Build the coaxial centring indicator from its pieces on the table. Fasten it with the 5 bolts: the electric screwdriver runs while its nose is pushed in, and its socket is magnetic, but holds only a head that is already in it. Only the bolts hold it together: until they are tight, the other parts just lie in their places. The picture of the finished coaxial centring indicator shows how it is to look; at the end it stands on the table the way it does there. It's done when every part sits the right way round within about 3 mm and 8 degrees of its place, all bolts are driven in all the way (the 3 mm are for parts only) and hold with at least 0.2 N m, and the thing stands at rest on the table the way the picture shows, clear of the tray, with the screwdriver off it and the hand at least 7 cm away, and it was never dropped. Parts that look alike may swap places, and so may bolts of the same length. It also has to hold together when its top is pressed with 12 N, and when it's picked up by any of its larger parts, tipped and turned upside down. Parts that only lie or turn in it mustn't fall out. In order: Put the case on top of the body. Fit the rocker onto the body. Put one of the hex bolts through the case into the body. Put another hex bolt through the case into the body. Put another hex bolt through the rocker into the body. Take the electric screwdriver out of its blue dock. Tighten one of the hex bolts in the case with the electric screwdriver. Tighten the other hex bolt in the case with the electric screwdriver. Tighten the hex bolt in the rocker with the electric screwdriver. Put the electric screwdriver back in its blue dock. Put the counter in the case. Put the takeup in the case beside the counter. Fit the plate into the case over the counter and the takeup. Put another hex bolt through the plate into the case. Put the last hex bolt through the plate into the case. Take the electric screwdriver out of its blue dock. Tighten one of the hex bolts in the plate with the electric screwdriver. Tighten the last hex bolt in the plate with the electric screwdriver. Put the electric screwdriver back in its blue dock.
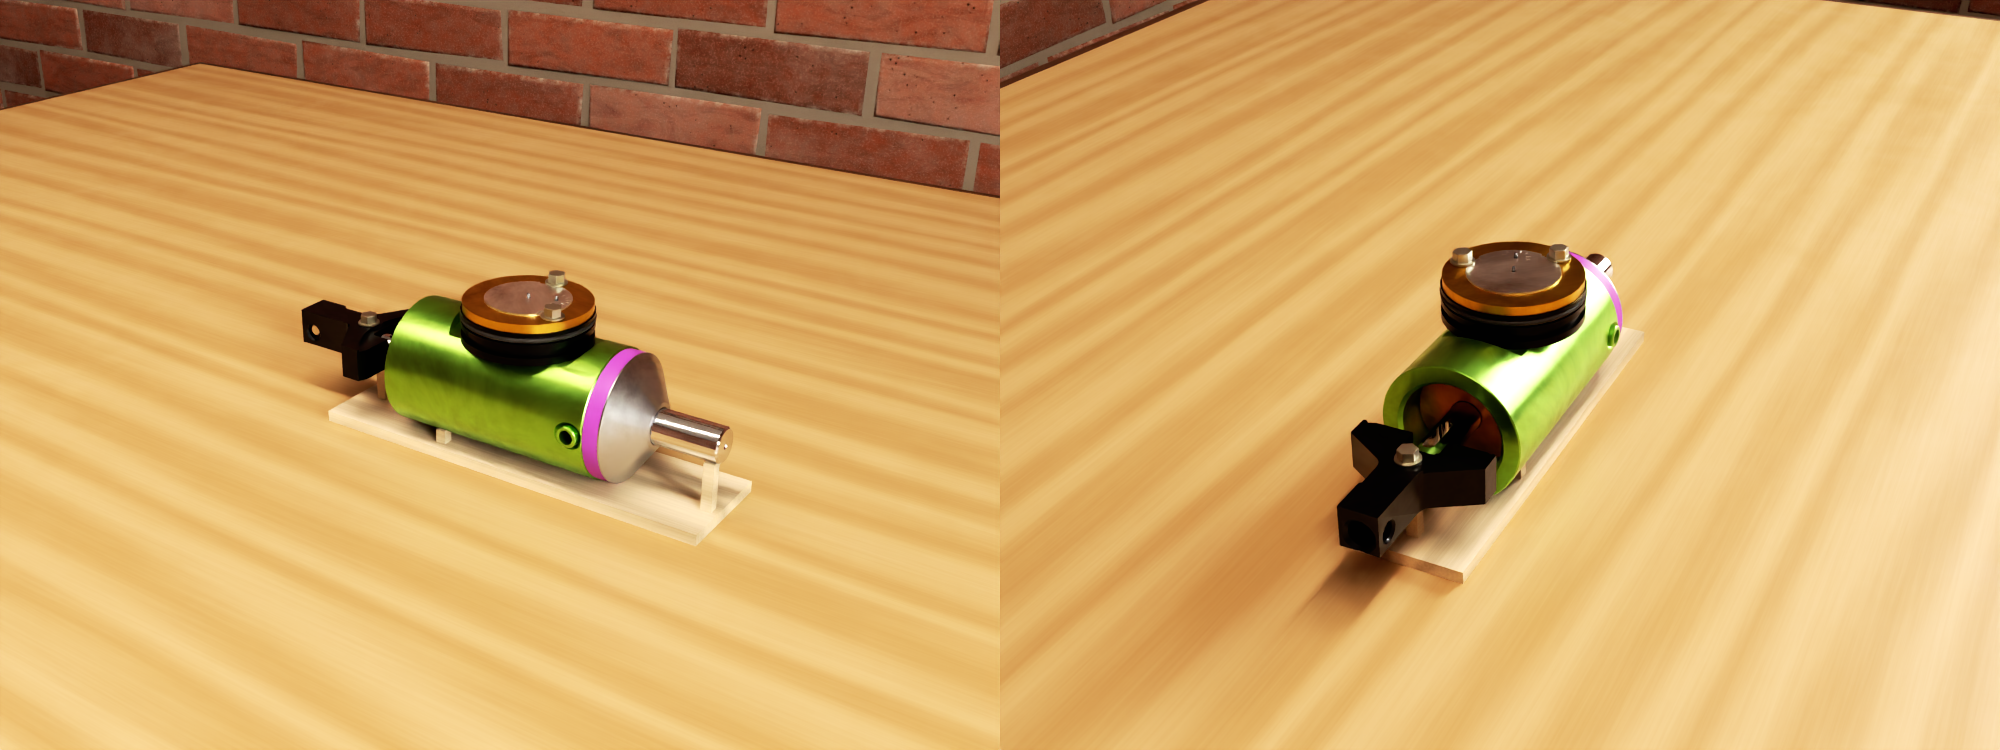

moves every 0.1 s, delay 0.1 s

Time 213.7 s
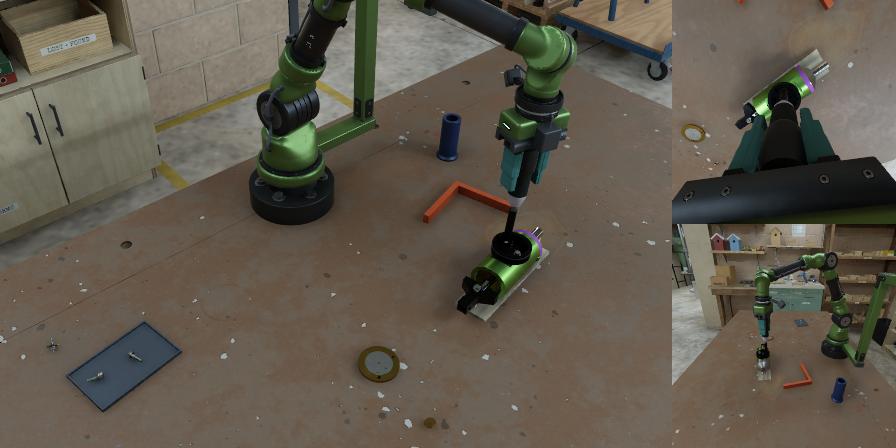C541 R573668469500600500592500539038e504594500

hold
hold
hold
hold
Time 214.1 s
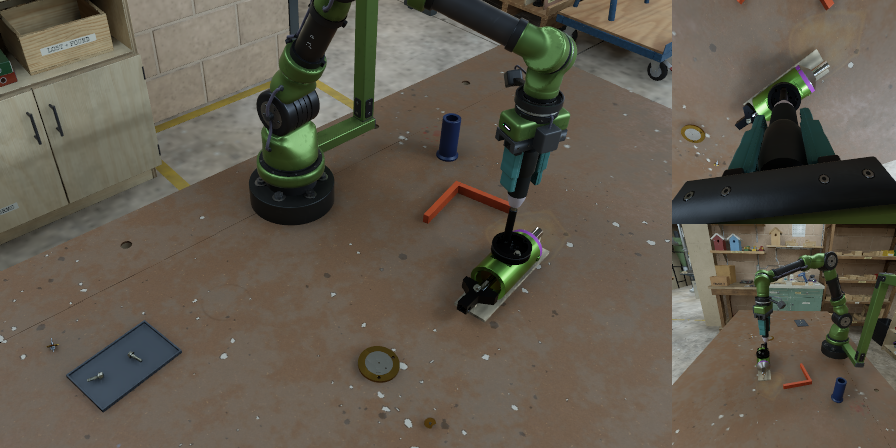C541 R573668469500600500592500539038e504594500

hold
R500504499
hold
hold
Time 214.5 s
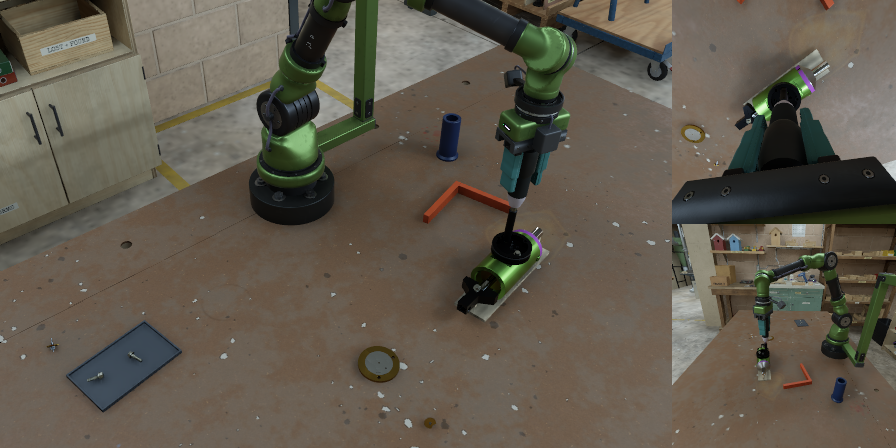C541 R573668469500600500592500539038e504594500

R500503500
R500504500
hold
hold
